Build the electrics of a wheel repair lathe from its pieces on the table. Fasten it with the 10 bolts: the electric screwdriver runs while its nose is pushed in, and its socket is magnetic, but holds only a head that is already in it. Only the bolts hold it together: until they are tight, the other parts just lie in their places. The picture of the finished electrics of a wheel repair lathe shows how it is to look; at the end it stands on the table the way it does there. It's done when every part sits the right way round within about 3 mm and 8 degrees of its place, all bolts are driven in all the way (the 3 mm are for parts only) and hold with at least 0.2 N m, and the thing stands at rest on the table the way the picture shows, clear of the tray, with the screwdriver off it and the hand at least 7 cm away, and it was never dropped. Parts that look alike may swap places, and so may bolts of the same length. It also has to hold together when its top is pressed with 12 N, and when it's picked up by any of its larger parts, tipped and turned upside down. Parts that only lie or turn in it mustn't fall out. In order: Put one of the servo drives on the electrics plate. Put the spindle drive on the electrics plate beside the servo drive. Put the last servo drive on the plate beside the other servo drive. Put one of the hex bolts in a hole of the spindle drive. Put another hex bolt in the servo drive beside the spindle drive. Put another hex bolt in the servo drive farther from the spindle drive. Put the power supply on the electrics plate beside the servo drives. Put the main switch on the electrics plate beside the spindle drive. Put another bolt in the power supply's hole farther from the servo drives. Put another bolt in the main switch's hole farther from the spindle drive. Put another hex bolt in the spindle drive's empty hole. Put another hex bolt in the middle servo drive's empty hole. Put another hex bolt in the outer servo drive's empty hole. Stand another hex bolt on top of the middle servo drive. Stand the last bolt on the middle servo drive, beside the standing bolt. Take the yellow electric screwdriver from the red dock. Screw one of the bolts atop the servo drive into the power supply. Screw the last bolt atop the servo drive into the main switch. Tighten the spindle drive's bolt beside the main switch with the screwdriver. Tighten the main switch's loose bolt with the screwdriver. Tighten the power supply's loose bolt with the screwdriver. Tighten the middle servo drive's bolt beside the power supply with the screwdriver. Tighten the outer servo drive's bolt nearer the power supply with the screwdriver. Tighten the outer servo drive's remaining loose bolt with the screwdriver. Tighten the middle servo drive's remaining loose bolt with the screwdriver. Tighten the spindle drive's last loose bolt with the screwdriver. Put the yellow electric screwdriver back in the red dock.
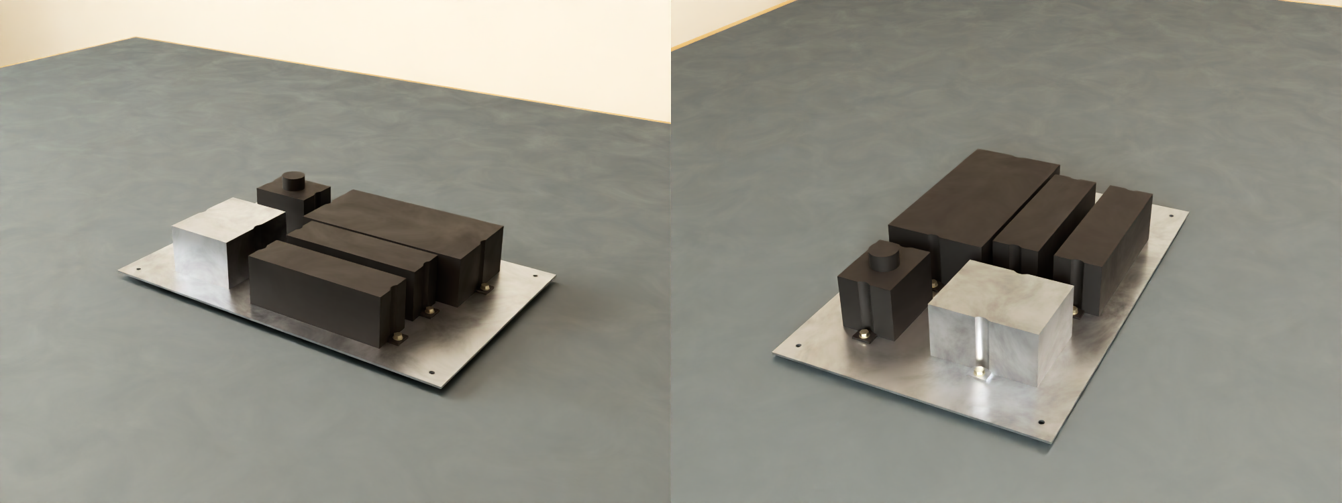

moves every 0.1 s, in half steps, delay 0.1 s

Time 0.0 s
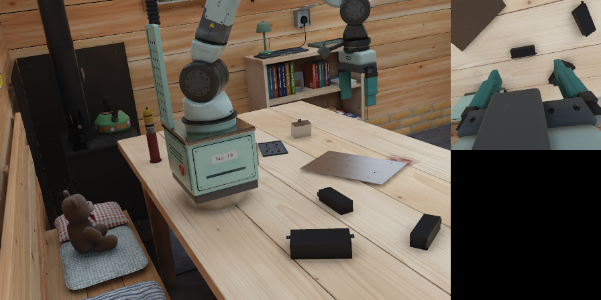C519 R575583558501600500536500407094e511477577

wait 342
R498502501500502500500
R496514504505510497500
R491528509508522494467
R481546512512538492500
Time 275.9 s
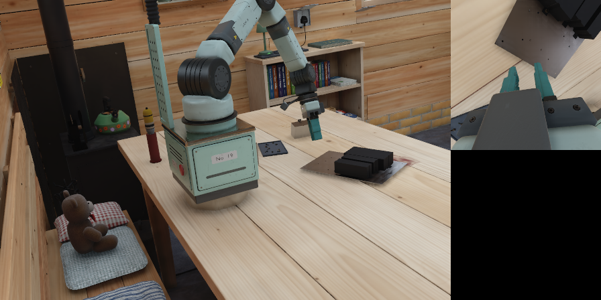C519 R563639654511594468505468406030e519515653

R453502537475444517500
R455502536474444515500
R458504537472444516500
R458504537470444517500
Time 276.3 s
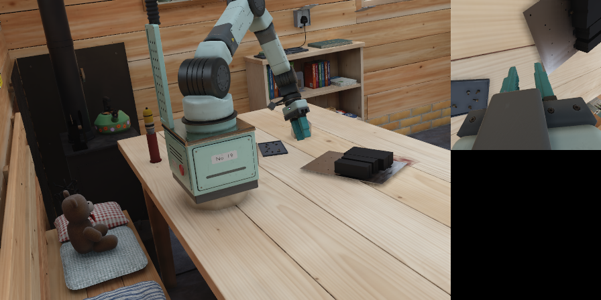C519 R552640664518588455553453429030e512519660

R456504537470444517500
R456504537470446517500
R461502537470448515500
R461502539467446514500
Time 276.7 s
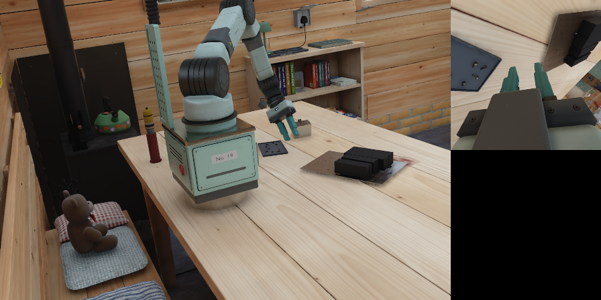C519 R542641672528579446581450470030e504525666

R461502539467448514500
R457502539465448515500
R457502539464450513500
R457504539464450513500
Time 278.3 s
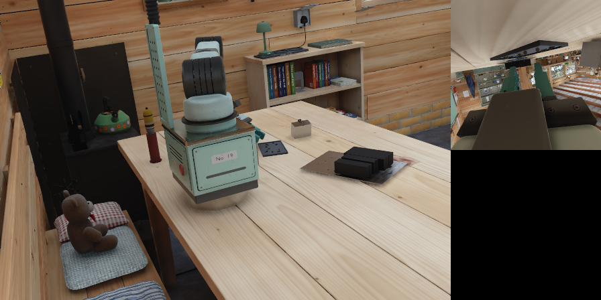C519 R516646697572546447559500581030e477554679

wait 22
R501500502500498500482
R504502500
R505506497
R507508496500498500500
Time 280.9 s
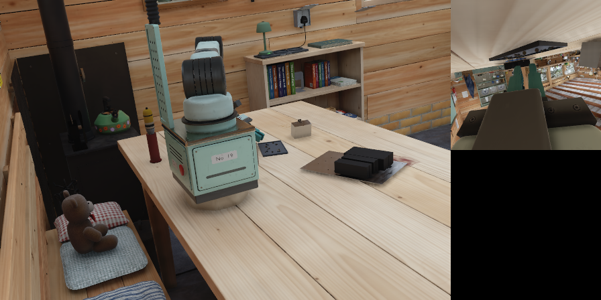C519 R517647697572546448558500581012e477554679

R509508496
R508510494
R506510495500498500500
R504508496
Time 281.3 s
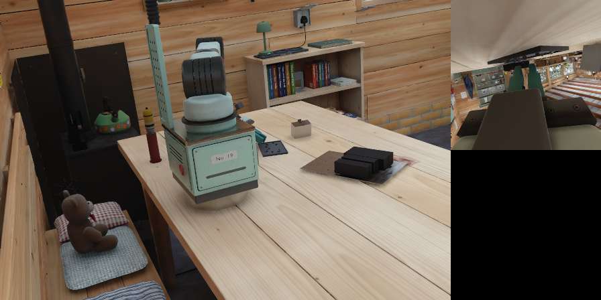C519 R518649696572546449558500582012e478555679

R504508496
R506508495500498500500
R506508495
R505506497500498500500
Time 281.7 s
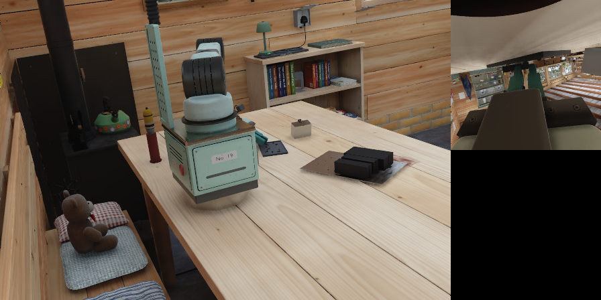C519 R520651694573546450556500583012e478556679

R505506497
R505506497
R504506500
R503506501
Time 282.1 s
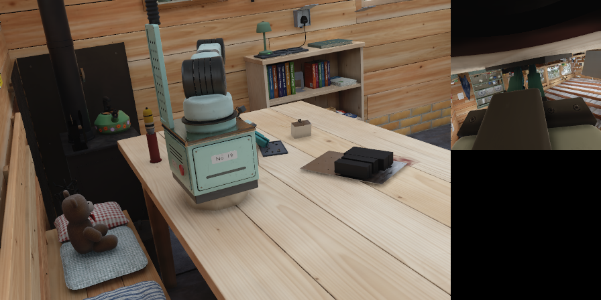C519 R521652694574546450556500583012e479556679

R500506500
R500506500
R500500500
hold
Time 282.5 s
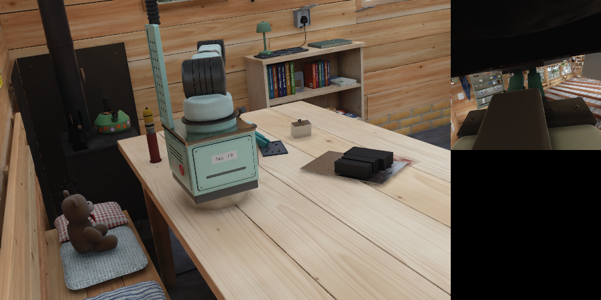C519 R521653694574546450556500583012e479558679

hold
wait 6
R500500500500500500488
hold
hold
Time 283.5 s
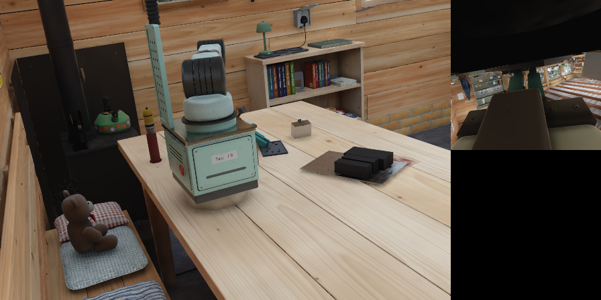C519 R521653694574546450556500583011e479557679

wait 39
R500498500
R504488494503502501500
R509480487508506498500
R513484478518514496500
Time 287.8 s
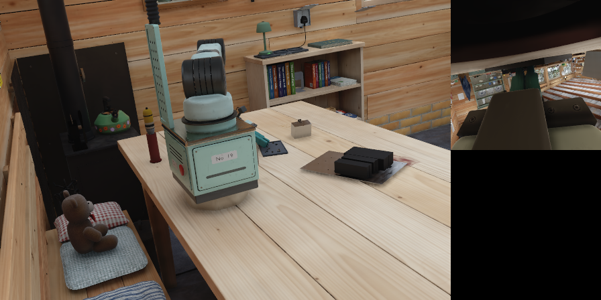C519 R522652693573546450556500583006e479556679

R518490469529524495500
R526492463540534491500
R531492458546542488500
R535494454546546488500
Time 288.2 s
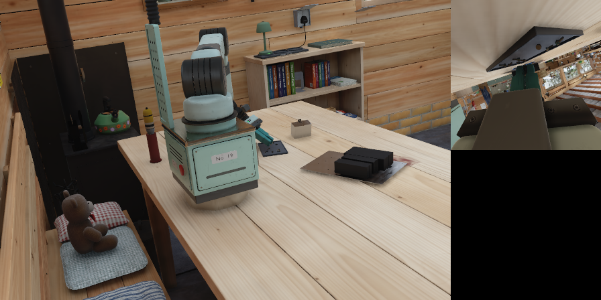C519 R526649687567554449569480570006e483546678

R535496454544546489500
R536496455546548488500
R536492455543550488500
R535492454540552487500
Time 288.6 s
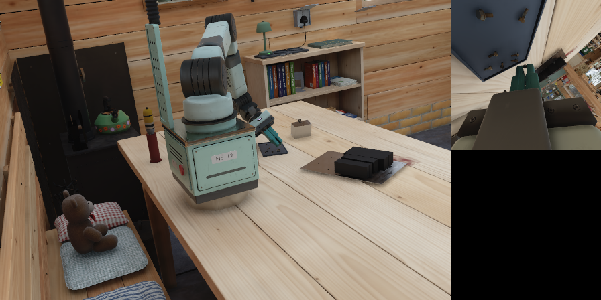C519 R533648677554566448584455530006e491536674

R537492453540554487500
R537494453538554486500
R533496454536552487500
R534496452536552487500
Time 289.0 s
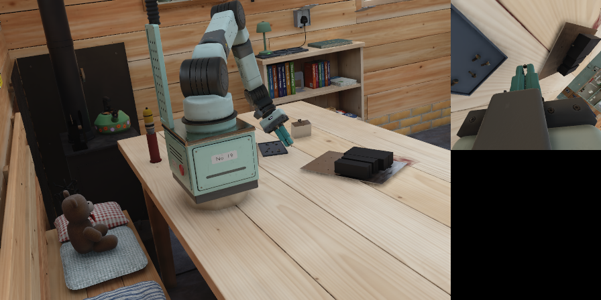C519 R541646667541577451580444480006e498527669

R534496452534554488500
R533496454531556487500
R534496456531558487500
R534496456531558487500
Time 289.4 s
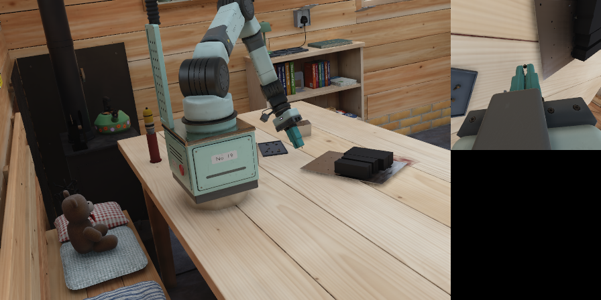C519 R549645657530585457557448436006e505521664

R534496456530556488500
R536496455529558490500
R538496454529558490500
R540500455528560488500
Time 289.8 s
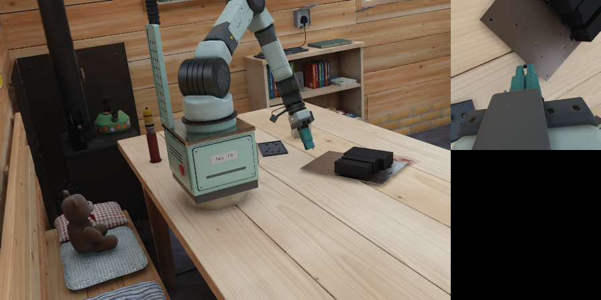C519 R557645647521592466517462409006e514516657

R539502456526560489500
R538502454527560491500
R537502457525560492500
R538502459523558493500
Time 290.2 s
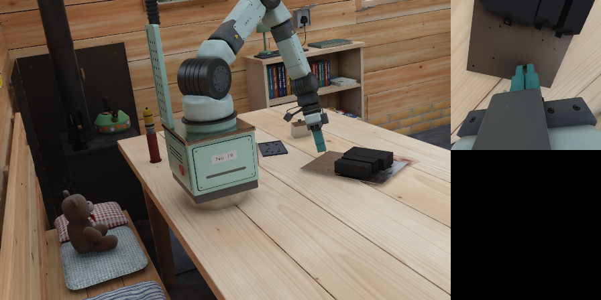C519 R566645637516596477471482406006e526513647

R535502463521552494500
R529504468518540496500
R520508477510526497500
R519518479504512498500
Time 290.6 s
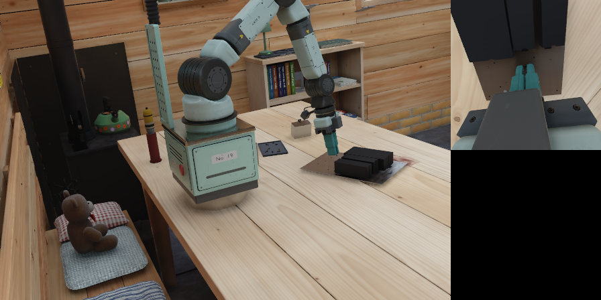C519 R573645629513598487437498422006e537511634

R514526484
R507516492
R504506498
hold
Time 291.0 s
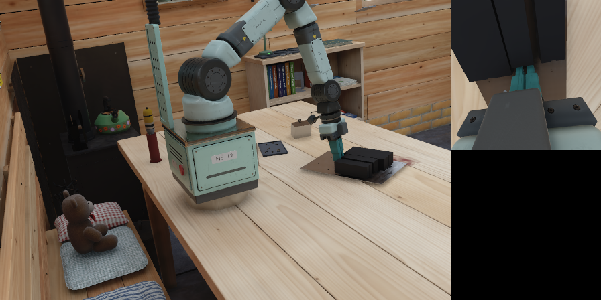C519 R576649625513598488433500426006e541515632

hold
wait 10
R500502500
R500504500
R500506500
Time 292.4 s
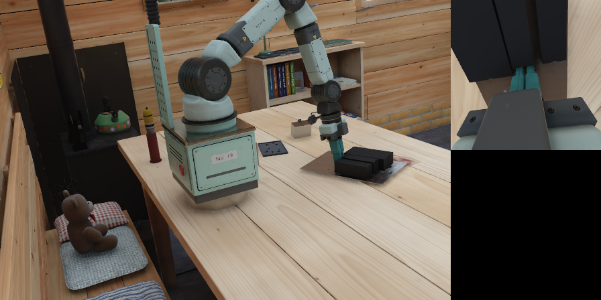C519 R576650625513598488433500426006e541515632

R502508499
R502508499
R499510498
R498510501
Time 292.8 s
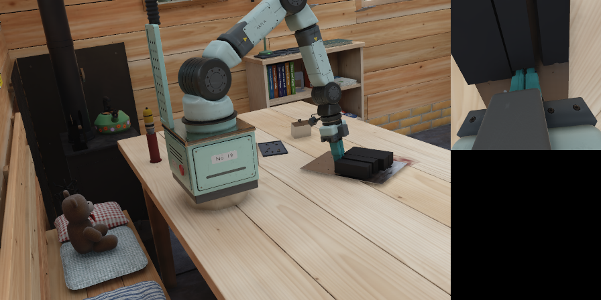C519 R576651625513598488433500426006e542516632

R499508503
R501508502
R500500500
hold
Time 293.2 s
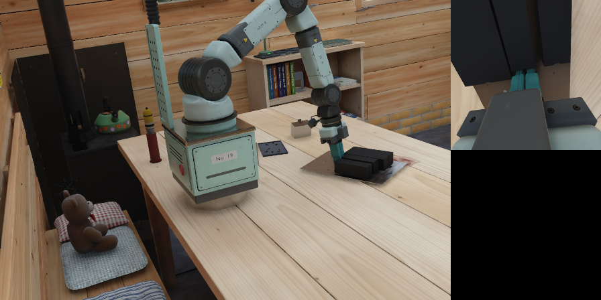C519 R576653625513598488433500426006e542518633

hold
hold
hold
hold
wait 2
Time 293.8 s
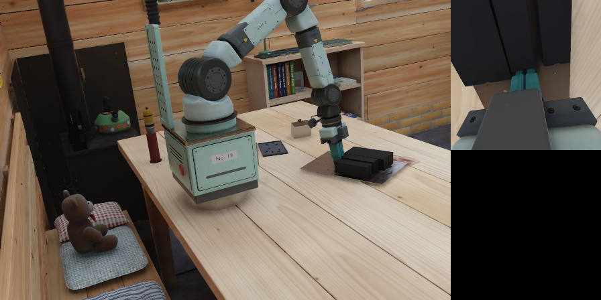C519 R576653625513598488433500426006e542518633

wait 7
R502500499
R503502496
R503502496
R502502499
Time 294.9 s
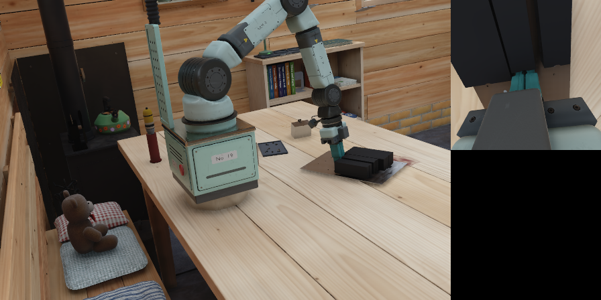C519 R577653625513598488433500426006e543518632

R503502501
hold
R501502502
hold
